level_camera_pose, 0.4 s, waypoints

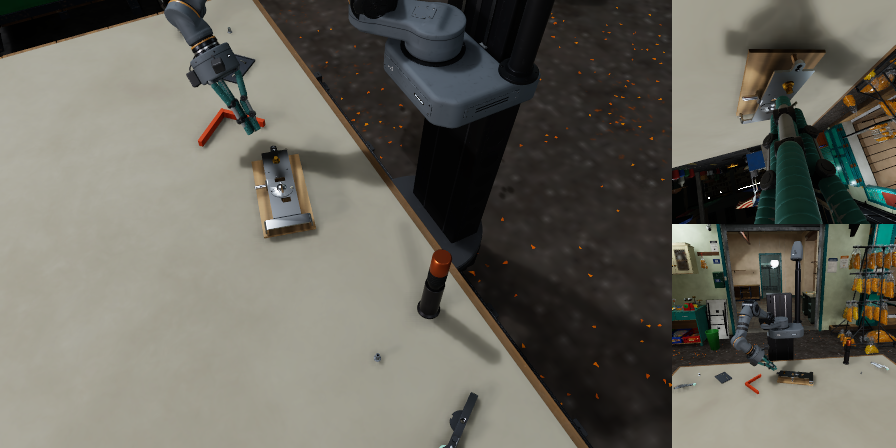R -220 921 960, 45 74 -50, 47 28 84, 9. Base. Camera 1025, -1 81 59, 100 2 0
R445730490545574450547528584009 B500500500

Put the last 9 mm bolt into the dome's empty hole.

R450729476551564442517558579000
